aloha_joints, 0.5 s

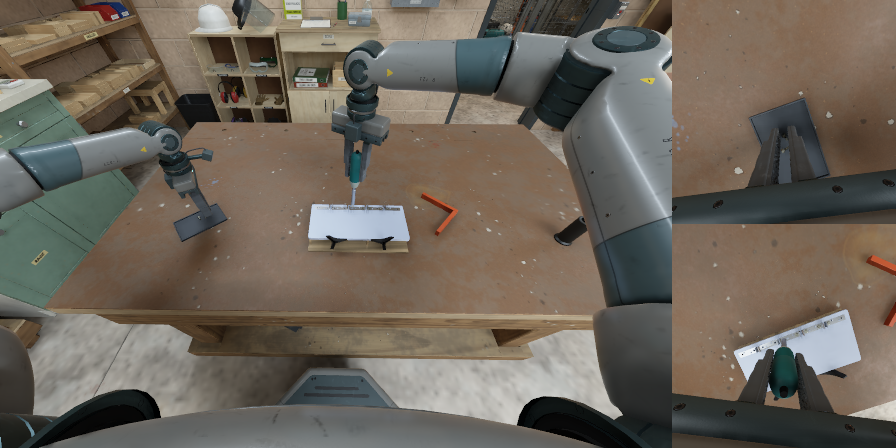R joints 104 18 -102 86 -77 83 -85, 650 -43 184, 0 1 -100, -49 -87 -1, 32. L joints 87 56 -99 85 -91 78 -32, 643 441 31, 0 0 -100, -88 -48 0, 13. Torso joints 626. Base. Camera 133 3 586, 64 1 -77, 2 -100 0
[1.520, 0.971, -1.732, 1.485, -1.580, 1.363, -0.556, 0.10, 1.810, 0.310, -1.773, 1.493, -1.336, 1.452, -1.478, 0.25, 0.626, 0.000, 0.000, 0.000]

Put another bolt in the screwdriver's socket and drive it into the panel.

[1.516, 0.970, -1.734, 1.487, -1.586, 1.356, -0.553, 0.10, 1.812, 0.309, -1.773, 1.494, -1.335, 1.453, -1.478, 0.00, 0.626, 0.000, 0.000, 0.000]
